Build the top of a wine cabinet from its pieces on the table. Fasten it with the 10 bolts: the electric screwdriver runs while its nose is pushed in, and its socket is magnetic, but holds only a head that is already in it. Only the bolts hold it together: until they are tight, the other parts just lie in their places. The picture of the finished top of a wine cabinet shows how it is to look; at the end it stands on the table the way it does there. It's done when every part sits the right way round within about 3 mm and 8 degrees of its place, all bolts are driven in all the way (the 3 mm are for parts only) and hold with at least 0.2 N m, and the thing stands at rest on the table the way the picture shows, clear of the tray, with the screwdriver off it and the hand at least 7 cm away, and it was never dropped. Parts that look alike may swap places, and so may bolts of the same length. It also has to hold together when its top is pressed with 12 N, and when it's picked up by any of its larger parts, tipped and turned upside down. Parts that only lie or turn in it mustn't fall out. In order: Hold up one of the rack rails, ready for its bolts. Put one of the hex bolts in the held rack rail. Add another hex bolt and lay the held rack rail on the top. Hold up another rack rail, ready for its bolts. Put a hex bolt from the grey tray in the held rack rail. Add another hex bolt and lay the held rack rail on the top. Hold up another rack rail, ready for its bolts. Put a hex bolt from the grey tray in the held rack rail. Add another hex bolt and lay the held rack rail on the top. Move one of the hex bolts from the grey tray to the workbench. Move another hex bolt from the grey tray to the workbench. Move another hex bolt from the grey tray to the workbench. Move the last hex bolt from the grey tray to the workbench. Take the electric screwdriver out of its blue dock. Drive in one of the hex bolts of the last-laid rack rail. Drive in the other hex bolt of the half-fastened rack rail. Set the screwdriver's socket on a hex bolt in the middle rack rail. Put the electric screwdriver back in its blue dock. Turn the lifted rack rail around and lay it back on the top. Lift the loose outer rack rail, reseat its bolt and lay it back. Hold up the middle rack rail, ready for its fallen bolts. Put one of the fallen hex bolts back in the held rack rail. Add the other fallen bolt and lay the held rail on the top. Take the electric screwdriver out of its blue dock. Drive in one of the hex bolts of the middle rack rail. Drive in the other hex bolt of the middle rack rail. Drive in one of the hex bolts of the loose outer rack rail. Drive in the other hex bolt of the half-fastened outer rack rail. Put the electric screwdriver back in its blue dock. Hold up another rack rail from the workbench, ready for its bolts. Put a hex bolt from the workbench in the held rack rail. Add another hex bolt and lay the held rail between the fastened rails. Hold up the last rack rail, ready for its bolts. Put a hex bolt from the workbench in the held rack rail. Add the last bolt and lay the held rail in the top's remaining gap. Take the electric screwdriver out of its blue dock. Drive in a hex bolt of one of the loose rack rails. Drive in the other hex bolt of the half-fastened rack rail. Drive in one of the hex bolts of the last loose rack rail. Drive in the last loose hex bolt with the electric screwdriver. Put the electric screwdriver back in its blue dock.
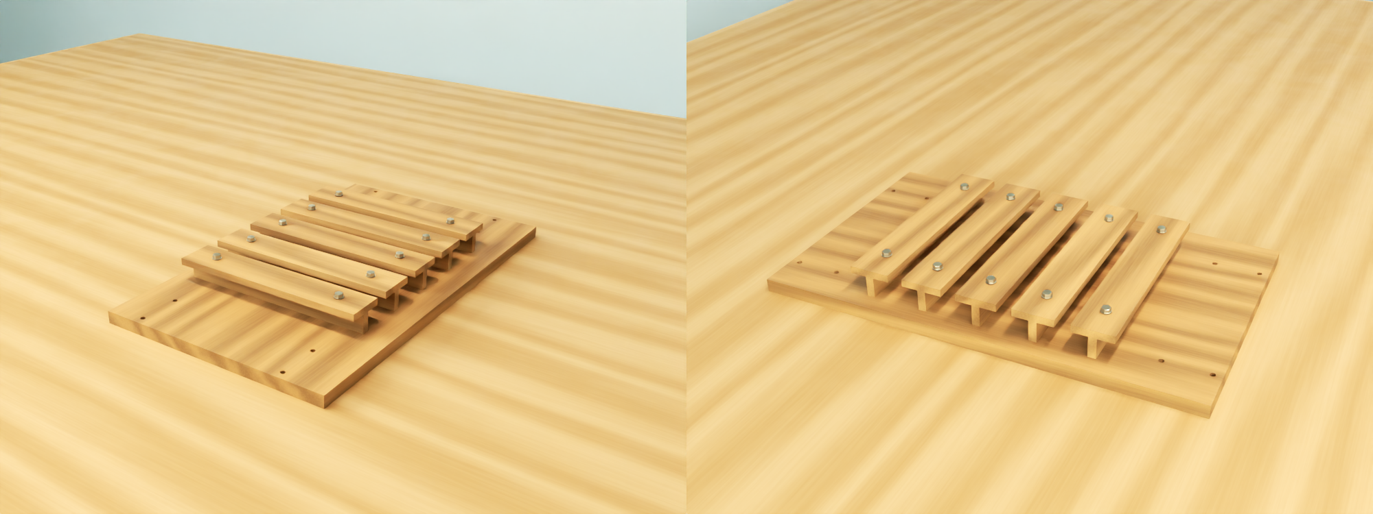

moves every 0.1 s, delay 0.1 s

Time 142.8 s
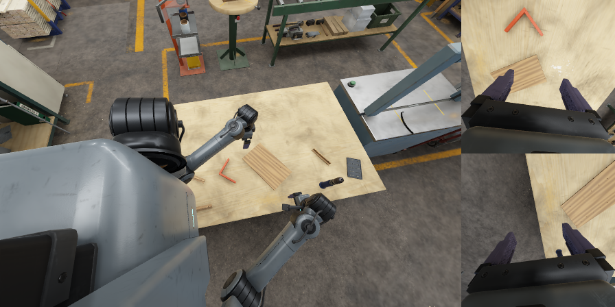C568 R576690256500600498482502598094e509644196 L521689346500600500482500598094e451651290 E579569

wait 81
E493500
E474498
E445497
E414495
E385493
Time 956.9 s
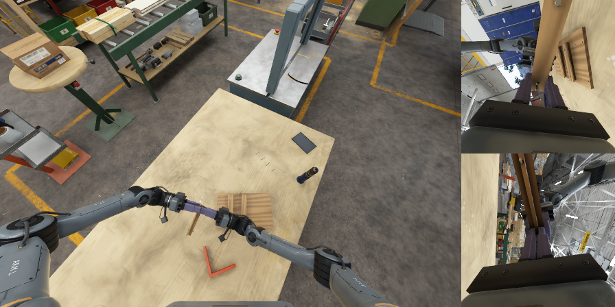C564 R461688273408479532505411455006e577646223 L463687273596520479492588546028e373606245 E500564

R492496503
R492496503
R492495503
hold
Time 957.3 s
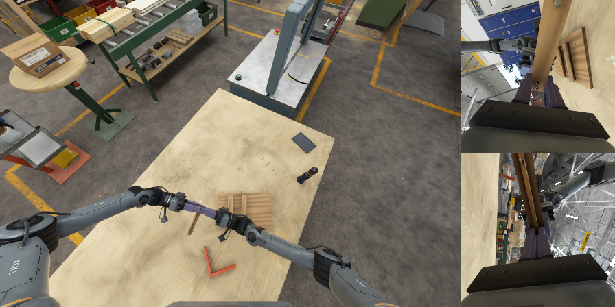C564 R461688273408479532505411455006e577646223 L463687273596520479492588546028e373605245 E500564

hold
R492496503
hold
hold
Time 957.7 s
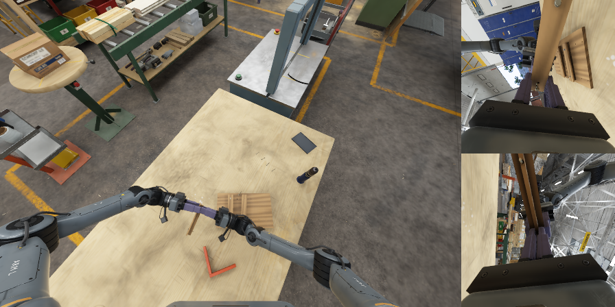C564 R461688273408479532505411455006e577646223 L463687273596520479492588546028e373605245 E500564

hold
hold
hold
hold
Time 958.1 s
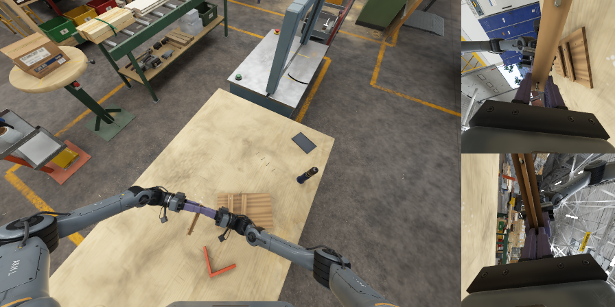C564 R461688273408479532505411455006e577646223 L463687273596520479492588546028e373605245 E500564

hold
hold
hold
hold
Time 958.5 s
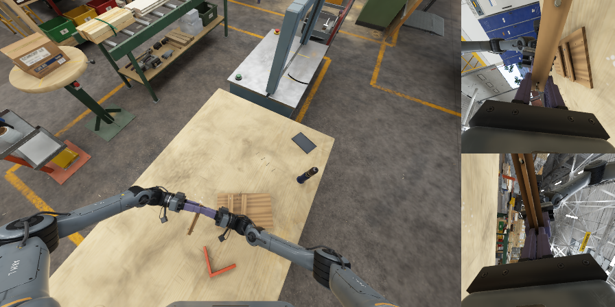C564 R461688273408479532505411455006e577646223 L463687273596520479492588546028e373605245 E500564

hold
hold
hold
hold
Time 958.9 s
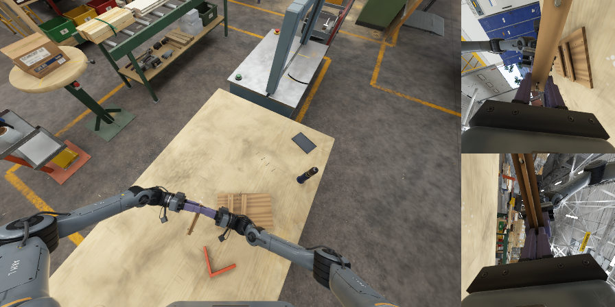C564 R461688273408479532505411455006e577646223 L463687273596520479492588546028e373605245 E500564

hold
hold
hold
hold
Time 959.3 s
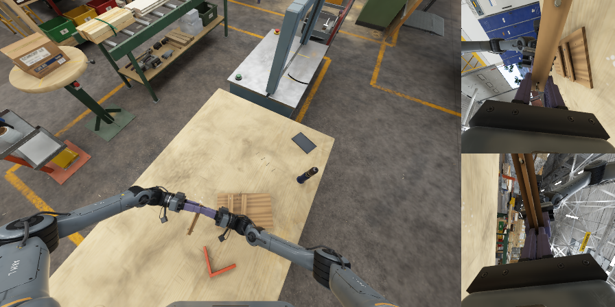C564 R461688273408479532505411455006e577646223 L463687273596520479492588546028e373605245 E500564

hold
hold
hold
hold
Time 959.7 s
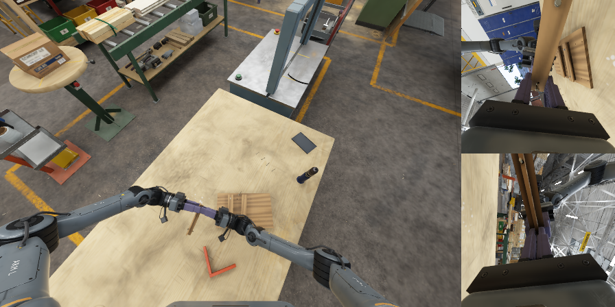C564 R461688273408479532505411455006e577646223 L463687273596520479492588546028e373605245 E500564

hold
hold
hold
hold
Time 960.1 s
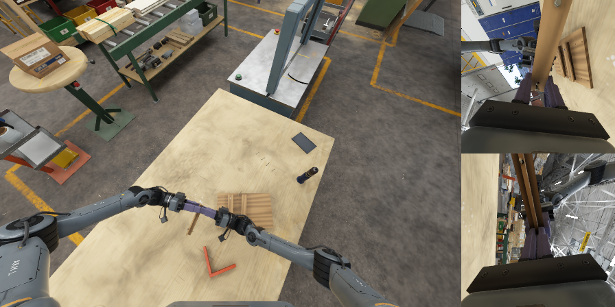C564 R461688273408479532505411455006e577646223 L463687273596520479492588546028e373605245 E500564

hold
hold
hold
hold
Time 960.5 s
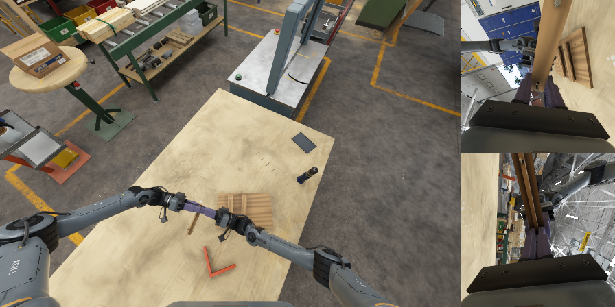C564 R461688273408479532505411455006e577646223 L463687273596520479492588546028e373605245 E500564

hold
hold
hold
hold
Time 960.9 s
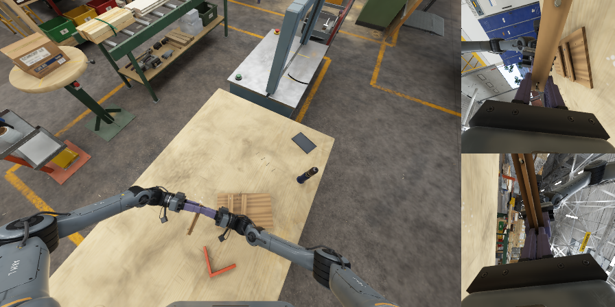C564 R461688273408479532505411455006e577646223 L463687273596520479492588546028e373605245 E500564

hold
hold
hold
hold
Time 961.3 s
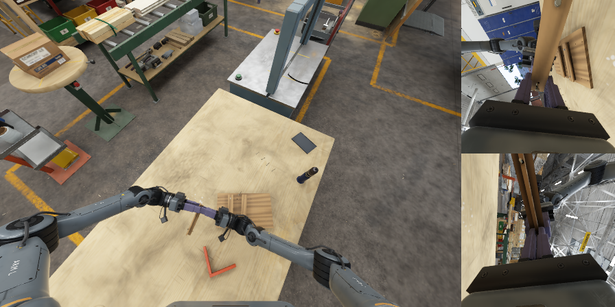C564 R461688273408479532505411455006e577646223 L463687273596520479492588546028e373605245 E500564

hold
hold
hold
hold
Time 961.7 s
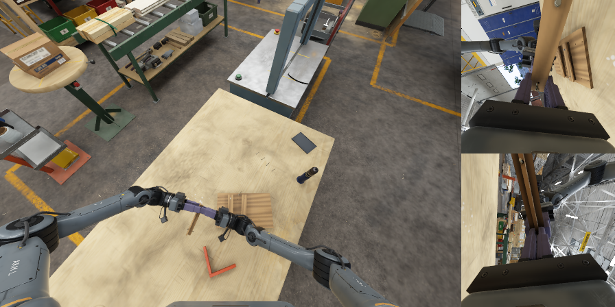C564 R461688273408479532505411455006e577646223 L463687273596520479492588546028e373605245 E500564

hold
hold
hold
hold
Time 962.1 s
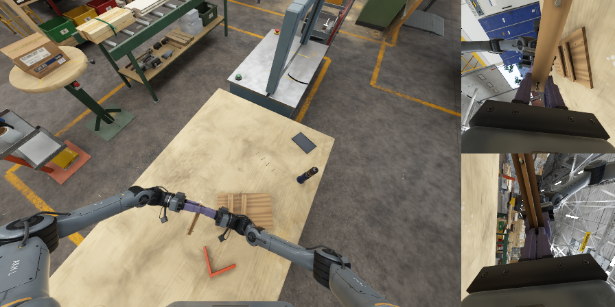C564 R461688273408479532505411455006e577646223 L463687273596520479492588546028e373605245 E500564

hold
hold
hold
hold
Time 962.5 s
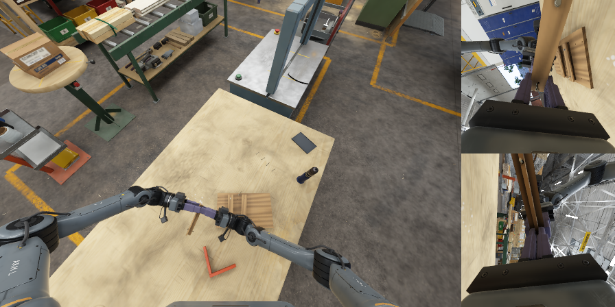C564 R461688273408479532505411455006e577646223 L463687273596520479492588546028e373605245 E500564

hold
hold
hold
hold
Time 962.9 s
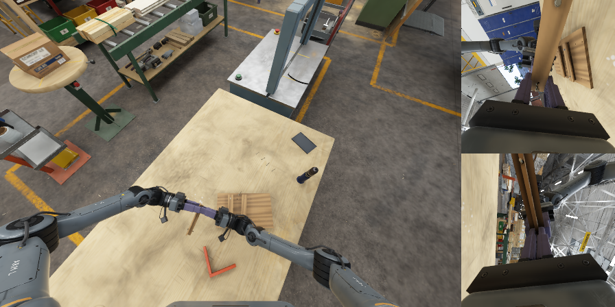C564 R461688273408479532505411455006e577646223 L463687273596520479492588546028e373605245 E500564

hold
hold
hold
hold
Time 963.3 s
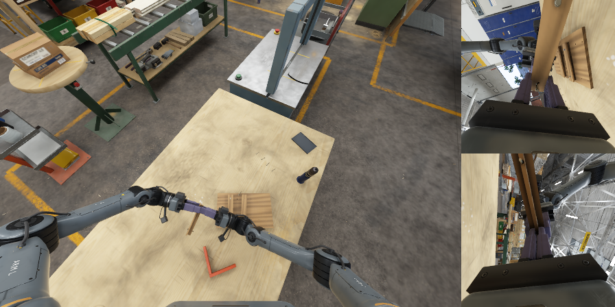C564 R461688273408479532505411455006e577646223 L463687273596520479492588546028e373605245 E500564

hold
hold
hold
hold
